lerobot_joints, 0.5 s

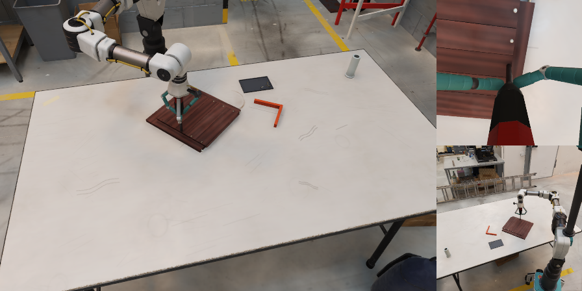R joints 99 89 -97 88 -90 89 -52, 429 -557 853, -5 1 -100, -62 -78 3, 17, tips 0 -14 165, 13 5 166, -14 9 166. Torso joints 281. Base. Camera 903 -1390 1783, -23 61 -76, 93 36 1
{"j1.pos": 99.4, "j2.pos": 88.7, "j3.pos": -97.4, "j4.pos": 88.3, "j5.pos": -89.8, "j6.pos": 89.4, "j7.pos": -52.2, "grip.pos": 10, "thumb_x.pos": 0.0, "thumb_y.pos": -14.2, "thumb_z.pos": 165.3, "index_x.pos": 13.5, "index_y.pos": 4.9, "index_z.pos": 166.3, "middle_x.pos": -14.0, "middle_y.pos": 9.1, "middle_z.pos": 166.3, "t1.pos": 280.6, "forward.pos": 0.0, "left.pos": 0.0, "turn_left.pos": 0.0}

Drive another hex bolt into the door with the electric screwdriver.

{"j1.pos": 98.9, "j2.pos": 88.6, "j3.pos": -97.9, "j4.pos": 88.0, "j5.pos": -89.7, "j6.pos": 88.8, "j7.pos": -52.3, "grip.pos": 1, "thumb_x.pos": 0.0, "thumb_y.pos": -4.2, "thumb_z.pos": 159.7, "index_x.pos": -0.5, "index_y.pos": 8.9, "index_z.pos": 160.3, "middle_x.pos": -1.7, "middle_y.pos": -7.8, "middle_z.pos": 155.1, "t1.pos": 280.3, "forward.pos": 0.0, "left.pos": -0.2, "turn_left.pos": 0.0}
